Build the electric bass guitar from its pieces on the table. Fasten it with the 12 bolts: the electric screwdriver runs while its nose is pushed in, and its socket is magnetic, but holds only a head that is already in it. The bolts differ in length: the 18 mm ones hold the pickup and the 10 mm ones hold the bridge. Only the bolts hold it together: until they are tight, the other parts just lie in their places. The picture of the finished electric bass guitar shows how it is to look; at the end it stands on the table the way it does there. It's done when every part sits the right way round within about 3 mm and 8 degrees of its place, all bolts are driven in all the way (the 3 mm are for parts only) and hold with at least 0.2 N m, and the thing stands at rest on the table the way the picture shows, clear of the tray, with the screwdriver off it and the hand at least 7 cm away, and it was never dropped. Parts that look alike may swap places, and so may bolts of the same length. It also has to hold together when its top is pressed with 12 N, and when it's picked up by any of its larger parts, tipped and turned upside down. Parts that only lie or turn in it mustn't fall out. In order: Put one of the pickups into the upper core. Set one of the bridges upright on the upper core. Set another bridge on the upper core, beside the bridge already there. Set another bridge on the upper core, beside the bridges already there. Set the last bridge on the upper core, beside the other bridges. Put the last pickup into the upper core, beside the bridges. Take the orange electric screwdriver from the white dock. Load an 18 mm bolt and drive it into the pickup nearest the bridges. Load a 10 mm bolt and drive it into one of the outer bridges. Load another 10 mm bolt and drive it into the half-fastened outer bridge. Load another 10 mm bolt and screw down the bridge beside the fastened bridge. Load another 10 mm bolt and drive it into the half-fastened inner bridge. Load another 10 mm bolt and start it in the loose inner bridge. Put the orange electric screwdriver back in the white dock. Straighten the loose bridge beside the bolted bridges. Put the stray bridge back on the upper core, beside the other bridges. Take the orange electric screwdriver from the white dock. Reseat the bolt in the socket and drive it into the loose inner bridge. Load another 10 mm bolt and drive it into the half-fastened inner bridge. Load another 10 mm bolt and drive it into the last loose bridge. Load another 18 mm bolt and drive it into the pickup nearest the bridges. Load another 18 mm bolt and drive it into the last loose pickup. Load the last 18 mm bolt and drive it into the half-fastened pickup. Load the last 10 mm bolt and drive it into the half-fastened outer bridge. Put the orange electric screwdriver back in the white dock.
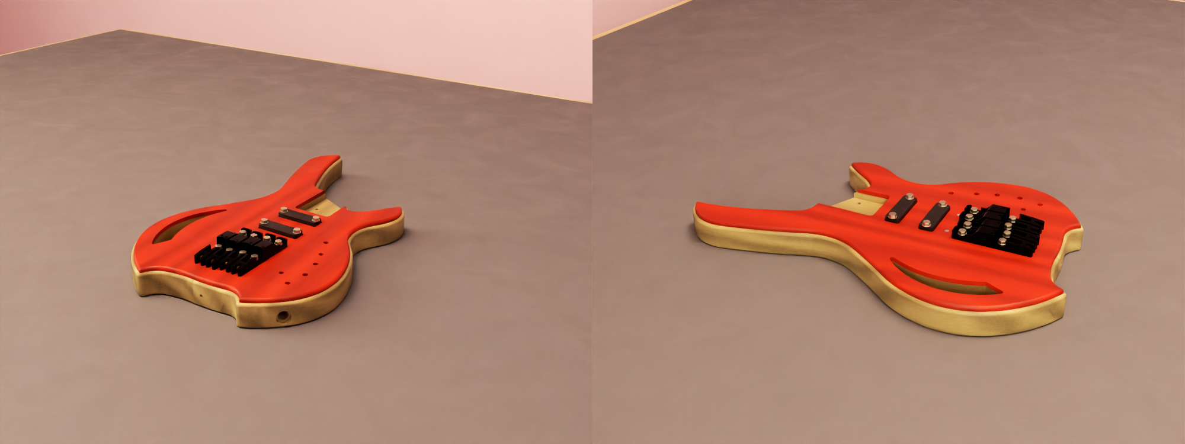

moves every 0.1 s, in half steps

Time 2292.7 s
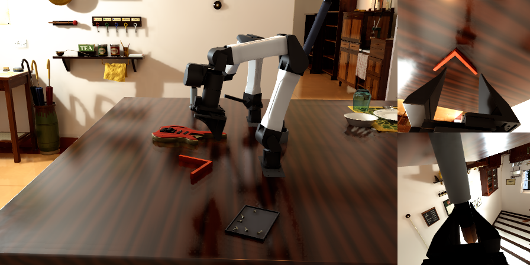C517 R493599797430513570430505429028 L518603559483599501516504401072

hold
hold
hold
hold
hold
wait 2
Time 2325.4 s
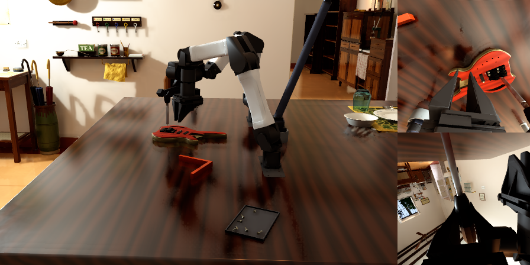C517 R467588651428515432569503428027 L484607622501600504442498581024

hold
hold
hold
hold
hold
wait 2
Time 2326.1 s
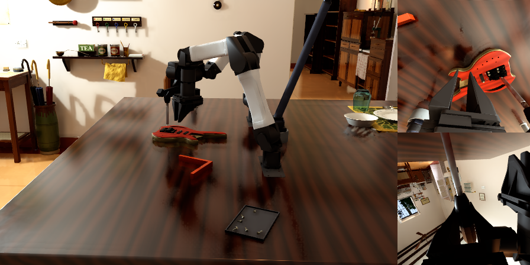C517 R467588651428515432569503428027 L484607622501600504442498581024

hold
hold
hold
hold
hold
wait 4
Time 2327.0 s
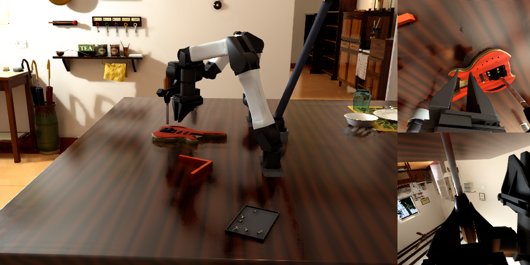C517 R467588651428515432569503428027 L484607622501600504442497581024

hold
hold
hold
hold
hold
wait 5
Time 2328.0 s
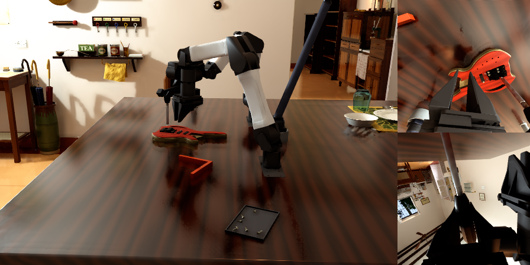C517 R467588651428515432569503428027 L484607622501600504442497581024

hold
hold
hold
hold
hold
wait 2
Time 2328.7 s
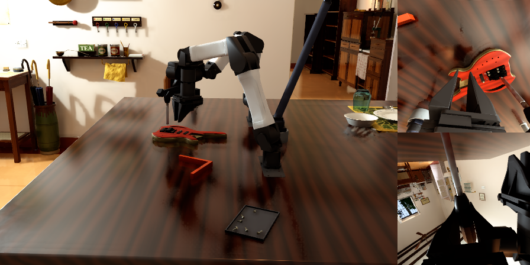C517 R467588651428515432569503428027 L484607622501600504442497581024

hold
hold
hold
hold
hold
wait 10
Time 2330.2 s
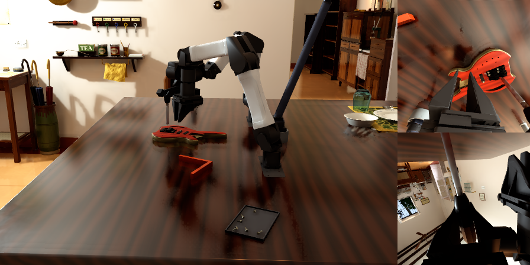C517 R467588651428515432569503428027 L484607622501600504442497581024

hold
hold
hold
hold
hold
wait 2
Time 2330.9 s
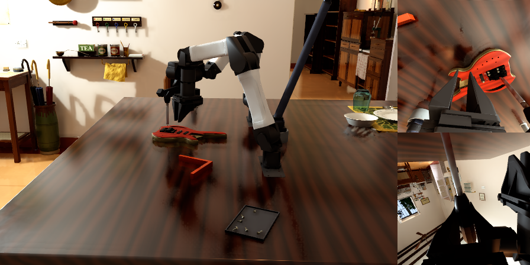C517 R467588651428515432569503428027 L484607622501600504442497581024

hold
hold
hold
hold
hold
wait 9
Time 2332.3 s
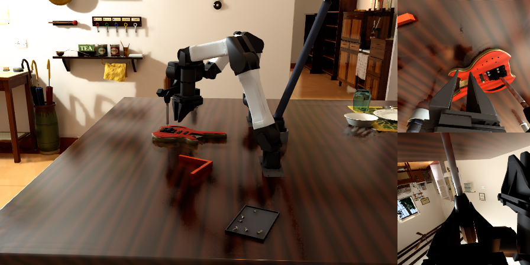C517 R467588651428515432569503428027 L484607622501600504442497581024

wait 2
R491470496
R489472495
hold
R487472494
R486474495
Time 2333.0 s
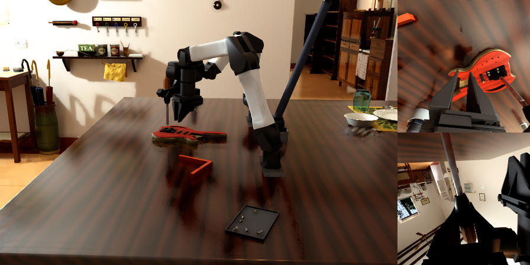C517 R466589651428515432569503428027 L484607622501600504442497581024

R488478496
R491480496
R492480497
R492482497
R491482496
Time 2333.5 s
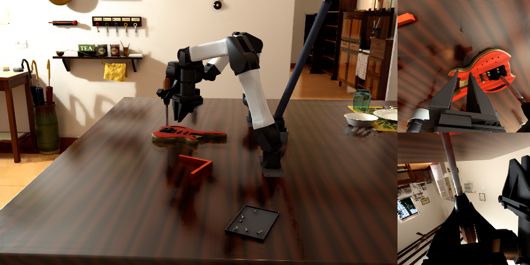C517 R466590651428515432569503427027 L484607622501600504442497581024

R491480496
R492478494
R493476495
hold
R493476495
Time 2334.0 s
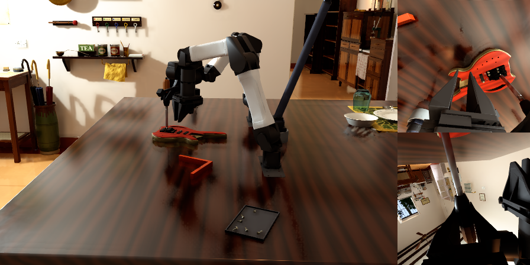C517 R466591651428515432569503427027 L484607622501600504442497581024

hold
hold
hold
hold
hold
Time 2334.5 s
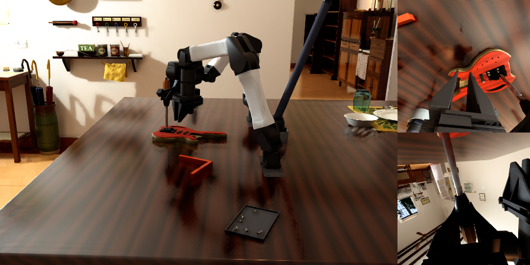C517 R466591651428514432569503427027 L484607622501600504442497581024

hold
hold
hold
hold
hold
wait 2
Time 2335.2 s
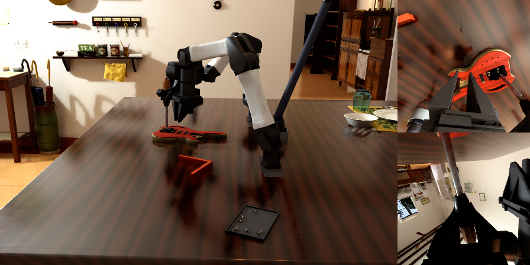C517 R466591651428514432569503427027 L484607622501600504442497581024

hold
hold
hold
hold
hold
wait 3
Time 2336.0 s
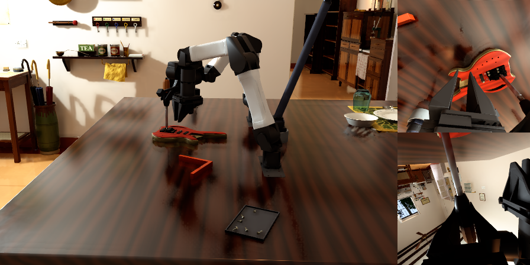C517 R466591651428515432569503427027 L484607622501600504442497581024

hold
hold
hold
hold
hold
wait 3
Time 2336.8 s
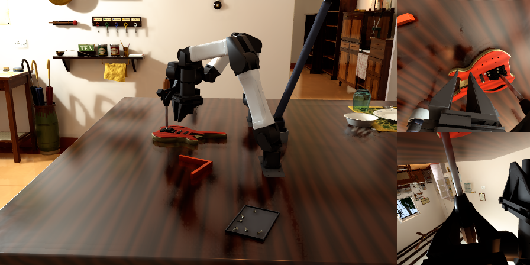C517 R466591651428515432569503427027 L484607622501600504442497581024

hold
hold
hold
hold
hold
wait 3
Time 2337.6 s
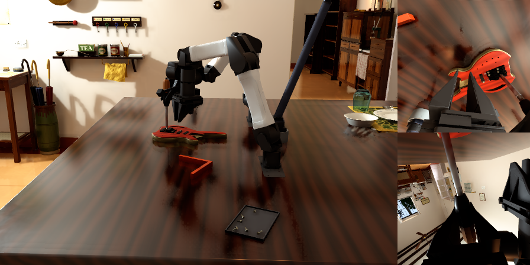C517 R466591651428515432569503427027 L484607622501600504442497581024

hold
hold
hold
hold
hold
hold
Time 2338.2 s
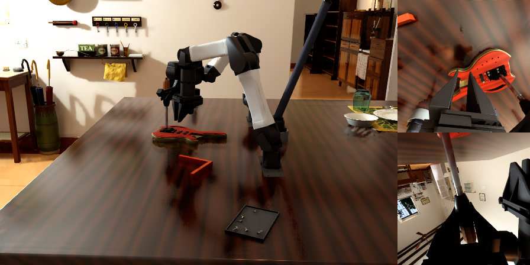C517 R466591651428515432569503427027 L484607622501600504442497581024

hold
hold
hold
hold
hold
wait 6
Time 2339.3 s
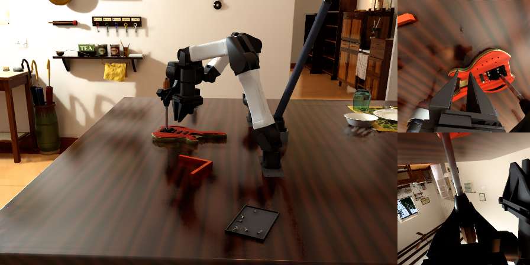C517 R466592651428515432569503427027 L484607622501600504442497581024

hold
hold
hold
hold
hold
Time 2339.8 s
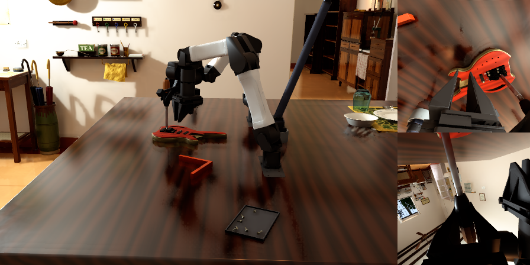C517 R466592651428515432569503427027 L484607622501600504442497581024

hold
hold
hold
hold
hold
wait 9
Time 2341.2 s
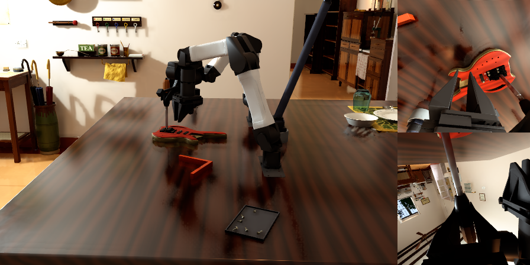C517 R466592651428515432569503427027 L484607622501600504442497581024

hold
hold
hold
hold
hold
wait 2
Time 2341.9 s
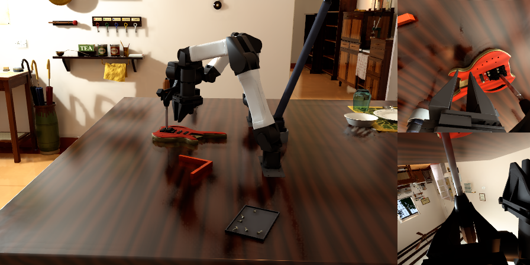C517 R466592651428515432569503427027 L484607622501600504442497581024

hold
hold
hold
hold
hold
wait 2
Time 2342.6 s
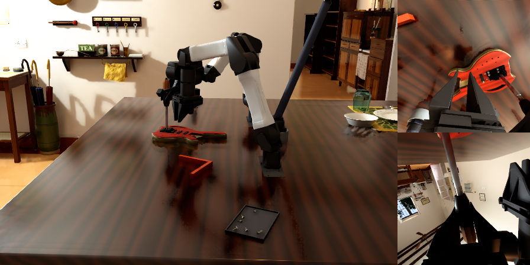C517 R466592651428515432569503427027 L484607622501600504442497581024

hold
hold
hold
hold
hold
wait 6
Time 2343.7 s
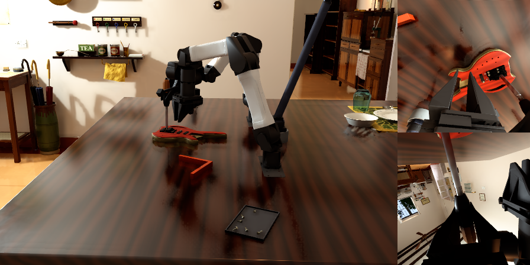C517 R466592651428515432569503427027 L484607622501600504442497581024

hold
R496472495
hold
R497470498
hold
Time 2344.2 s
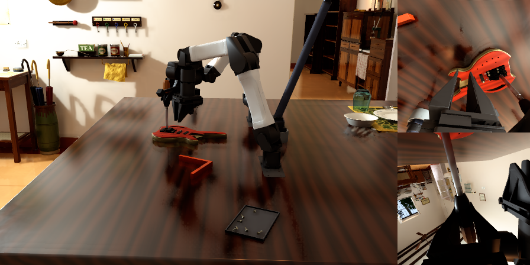C517 R466592651428515432569503427027 L484607622501600504442497581024

hold
hold
hold
hold
hold
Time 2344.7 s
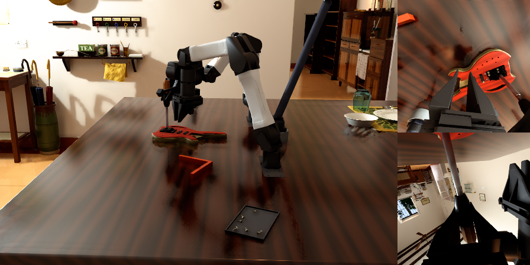C517 R466592652428515432569503427027 L484607622501600504442498581024

hold
hold
hold
hold
hold
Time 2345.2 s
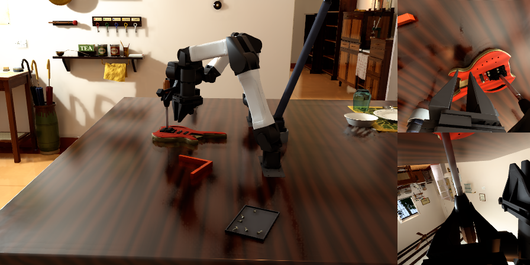C517 R466592652428515432569503427027 L484607622501600504442498581024

hold
hold
hold
hold
hold
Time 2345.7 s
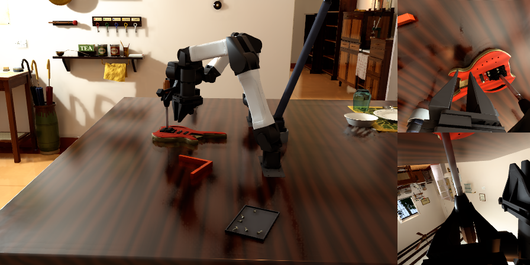C517 R466592652428515432569503427027 L484607622501600504442498581024

hold
hold
hold
hold
hold
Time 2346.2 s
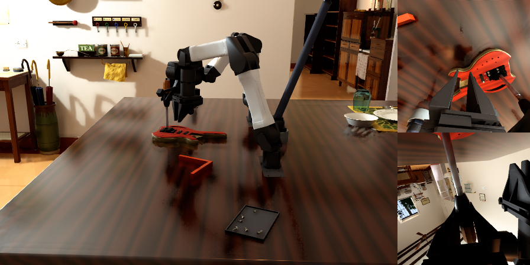C517 R466592652428515432569503427027 L484607622501600504442498581024

hold
hold
hold
hold
hold
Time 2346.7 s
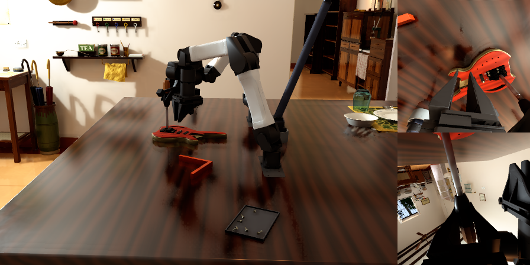C517 R466592652428515432569503427027 L484607622501600504442498581024

hold
hold
hold
hold
hold
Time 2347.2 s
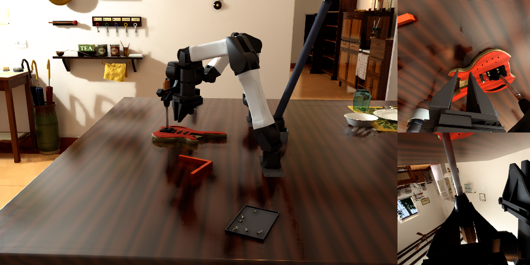C517 R466592652428515432569503427027 L484607622501600504442498581024

hold
hold
hold
hold
hold
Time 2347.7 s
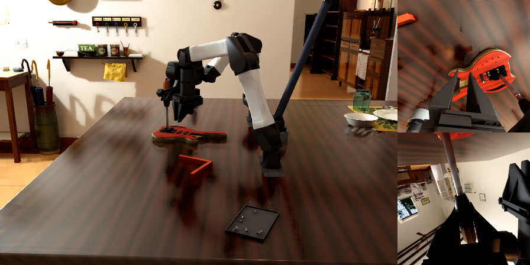C517 R466592652428515432569503427027 L484607622501600504442498581024

hold
hold
hold
hold
hold
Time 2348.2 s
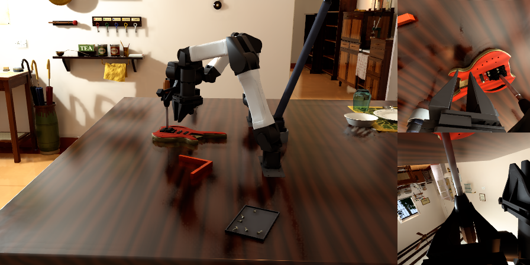C517 R466592652428515432569503427027 L484607622501600504442498581024

hold
hold
hold
hold
hold
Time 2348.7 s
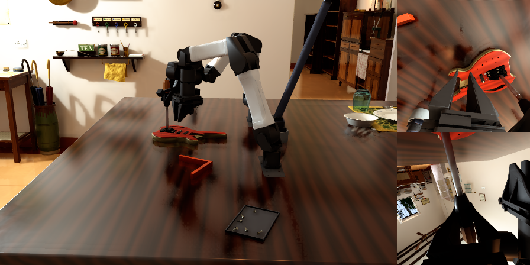C517 R466592652428515432569503427027 L484607622501600504442498581024

hold
hold
hold
hold
hold
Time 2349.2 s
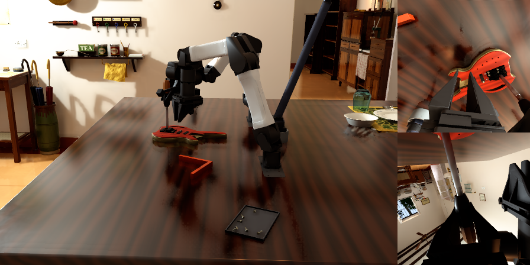C517 R466592652428515432569503427027 L484607622501600504442498581024

hold
hold
hold
hold
hold
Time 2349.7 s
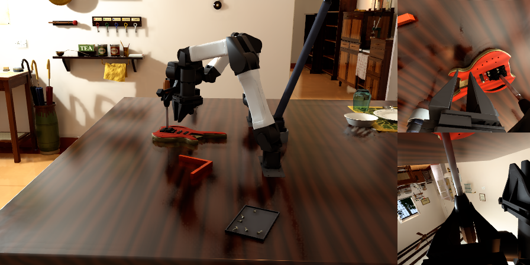C517 R466592652428515432569503427027 L484607622501600504442498581024

hold
hold
hold
hold
hold
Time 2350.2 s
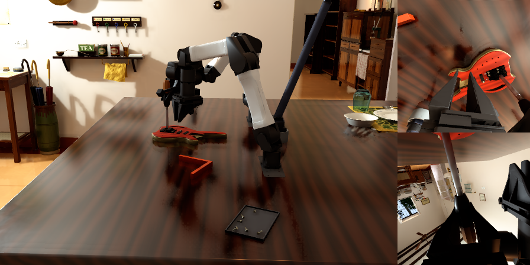C517 R466592652428515432569503427027 L484607622501600504442498581024

hold
hold
hold
hold
hold
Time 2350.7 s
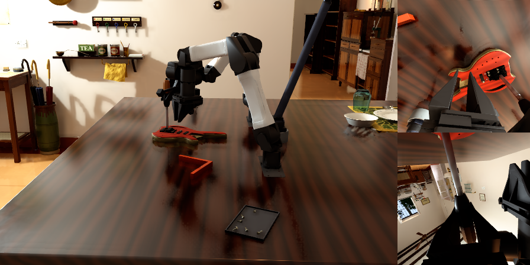C517 R466592652428515432569503427027 L484607622501600504442498581024

hold
hold
hold
hold
hold
